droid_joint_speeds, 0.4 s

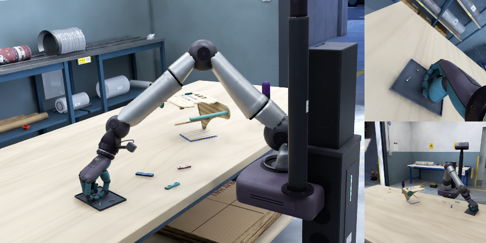R joints -22 44 23 84 21 29 -62, 476 428 -1, -1 0 -100, 16 99 0, 0, tips 18 39 106, 20 52 107, 6 44 71, -10 40 63, -21 39 57. Torso joints 498. Base. Camera -560 1277 622, 60 -75 -28, -79 -61 -6

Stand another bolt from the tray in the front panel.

[0.00, -0.05, -0.01, 0.00, 0.00, 0.04, 0.03, 1.00, 0.000, 0.004, -0.002, -0.001, -0.003, -0.002, 0.000, 0.000, 0.000, 0.000, 0.002, -0.003, 0.000, 0.000, 0.000, 0.000, 0.000, 0.000, 0.000]
